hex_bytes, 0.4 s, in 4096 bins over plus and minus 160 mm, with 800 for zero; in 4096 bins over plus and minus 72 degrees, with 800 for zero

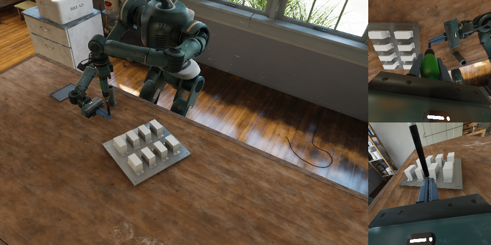R -314 1001 1087, 85 14 -50, -51 0 -86, 2. L -306 817 1082, 0 100 0, -42 0 91, 35. Base. Camera 1091, 4 68 73, 100 -5 0

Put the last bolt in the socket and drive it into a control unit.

800800800800800800FFF809803867800800800FF5800800800
